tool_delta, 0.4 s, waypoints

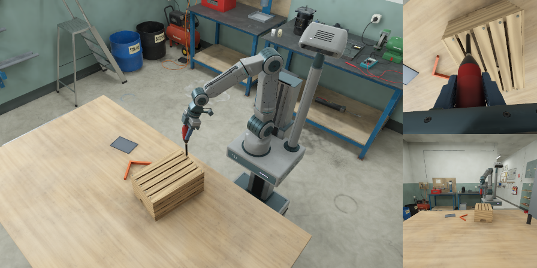R -59 1026 1093, -31 94 -13, 40 0 -91, 37. Base. Camera 1351, 1 68 73, 100 -2 0

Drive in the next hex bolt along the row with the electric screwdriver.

R503501508500500500490 B500500500
